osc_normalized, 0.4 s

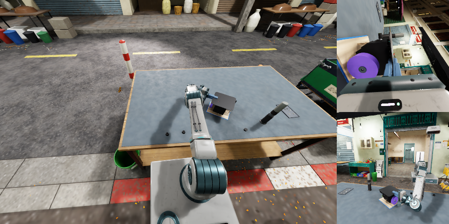R 606 -303 115, -57 -82 1, 0 1 100, 2. Base. Camera -1 142 752, 62 -6 -78, -10 -99 0

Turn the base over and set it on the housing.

[0.005, 0.013, -0.010, 0.000, 0.000, 0.000, 0.99, 0.000, 0.000, 0.000]
